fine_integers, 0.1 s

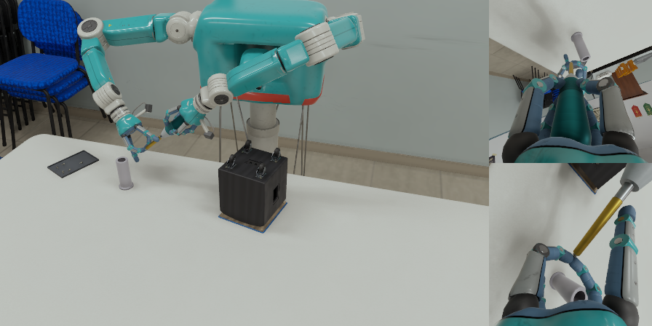R 361 -320 880, 30 64 -71, 91 -42 0, 0, tips 0 -4 111, 84 0 118, 0 6 111, -75 0 122. L 373 -213 983, -9 -73 -68, 96 12 -26, 26, tips 0 20 122, 20 0 122, 0 -20 122, -21 0 122. Base. Camera 1589 264 1693, -82 -17 -55, -20 98 -1
36100,-31988,88007,-21740,-13857,-8993,0,0,-444,11070,8446,0,11791,0,594,11100,-7546,0,12188,37282,-21287,98350,15730,20014,-9527,2609,0,1974,12175,1982,0,12215,0,-1975,12218,-2075,0,12166,0,0,0

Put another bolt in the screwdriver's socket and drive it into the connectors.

36095,-31976,88022,-21741,-13860,-8997,48,0,145,10658,8429,0,11781,0,-609,9998,-7514,0,12202,37276,-21365,98335,15722,20008,-9520,1134,0,-1024,10074,-2117,400,8616,100,1921,9011,2016,400,8563,-17,-4,-4
